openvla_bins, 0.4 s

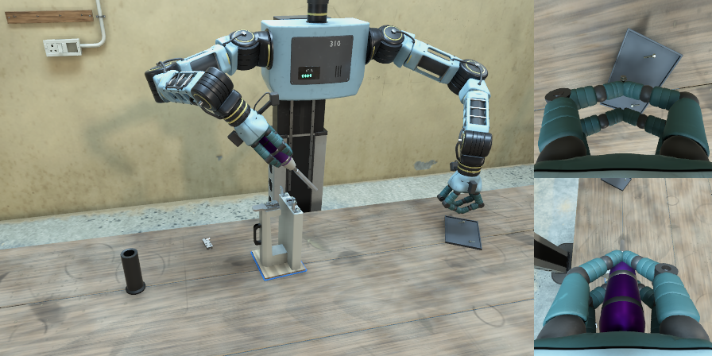R 33 -51 937, 66 59 46, 21 45 -87, 0, tips 20 -6 129, 19 5 131, -19 10 129, -19 -10 130. L 562 101 1203, -1 88 47, 100 -1 3, 0, tips 19 5 108, 19 -4 108, -19 -5 108, -19 5 108. Base. Camera 709, 0 -89 -46

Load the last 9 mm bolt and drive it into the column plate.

138 143 129 140 154 79 0 128 128 128 128 128 128 128 128 128 128 128 128 116 117 116 127 177 155 0 128 128 128 128 128 128 128 128 128 128 128 128 128 128 128
